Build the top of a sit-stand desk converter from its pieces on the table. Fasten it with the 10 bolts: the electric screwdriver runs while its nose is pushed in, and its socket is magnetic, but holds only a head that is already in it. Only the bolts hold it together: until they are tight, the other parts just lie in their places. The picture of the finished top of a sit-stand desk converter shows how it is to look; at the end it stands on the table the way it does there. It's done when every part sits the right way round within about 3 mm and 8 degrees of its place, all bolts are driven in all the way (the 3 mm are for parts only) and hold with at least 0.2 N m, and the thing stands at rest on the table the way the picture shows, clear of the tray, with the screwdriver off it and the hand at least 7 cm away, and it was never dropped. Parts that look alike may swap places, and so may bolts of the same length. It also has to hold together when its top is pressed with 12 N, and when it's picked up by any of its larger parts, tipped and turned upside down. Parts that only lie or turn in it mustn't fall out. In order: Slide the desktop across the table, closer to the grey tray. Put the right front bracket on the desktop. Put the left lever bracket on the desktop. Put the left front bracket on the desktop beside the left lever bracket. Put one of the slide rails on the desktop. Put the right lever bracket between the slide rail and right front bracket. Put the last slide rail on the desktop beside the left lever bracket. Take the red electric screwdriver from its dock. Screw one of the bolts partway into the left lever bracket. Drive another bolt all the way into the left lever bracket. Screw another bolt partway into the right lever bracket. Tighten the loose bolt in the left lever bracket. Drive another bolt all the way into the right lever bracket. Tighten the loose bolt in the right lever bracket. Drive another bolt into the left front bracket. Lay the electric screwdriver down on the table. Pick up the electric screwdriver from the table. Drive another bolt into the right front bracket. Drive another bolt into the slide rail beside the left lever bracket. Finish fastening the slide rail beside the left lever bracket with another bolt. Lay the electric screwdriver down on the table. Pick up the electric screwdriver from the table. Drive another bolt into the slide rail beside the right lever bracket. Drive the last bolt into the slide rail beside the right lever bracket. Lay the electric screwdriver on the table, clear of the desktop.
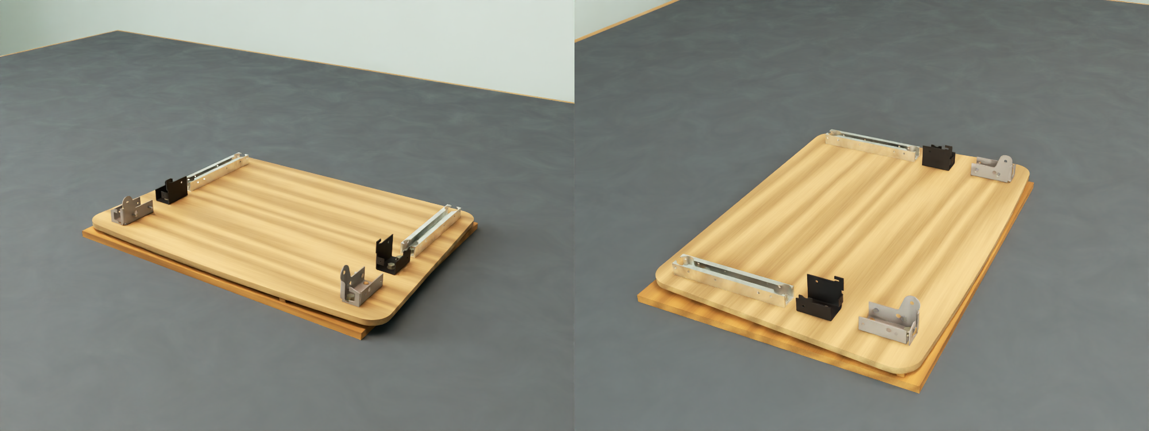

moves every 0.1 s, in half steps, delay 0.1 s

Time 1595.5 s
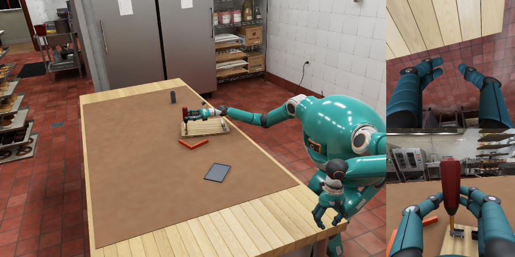C527 R473694676403500476476499597024t500480645i512521646m488521647e601719694 L608711459500600500600500507029t500524645i512478646m488477646e681640448

R500514500
hold
hold
hold
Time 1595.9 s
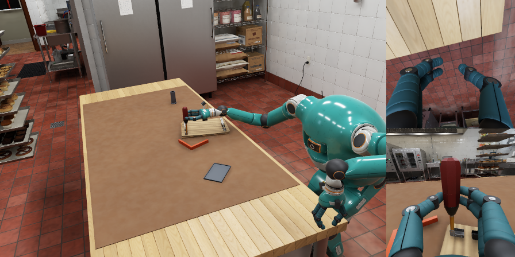C527 R474694676403500476476499597024t500480645i512521646m488521647e601719694 L608711459500600500600500507029t500524645i512478646m488477646e681640448

hold
hold
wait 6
R499512501500498497500t500526488i500477491m500477490
R499508501500496497500t500524490i500478492m500478491
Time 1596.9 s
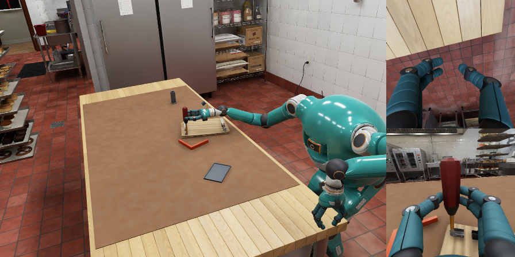C527 R473694676403500476476499597024t500480645i512521646m488521647e601718695 L608711459500600500600500507029t500524645i512478646m488477646e681640448

R500504500500496497500i500479492
R500500500500496497500t500523490i500480492m500479492
R499498501501496499500
R499498501t500523490i500481493m500480492
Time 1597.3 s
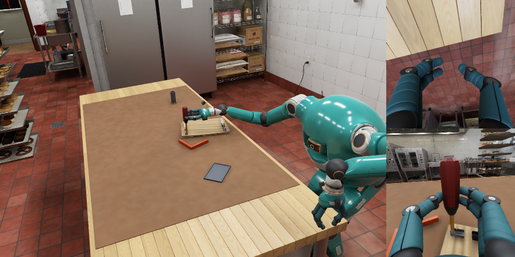C527 R474693676404501473473499596024t500480645i512521646m488520647e601716697 L608711459500600500600500507029t500524645i512478646m488477646e681640448

R501496501500498500500
hold
R500494500500498500500
R500494500500496500500
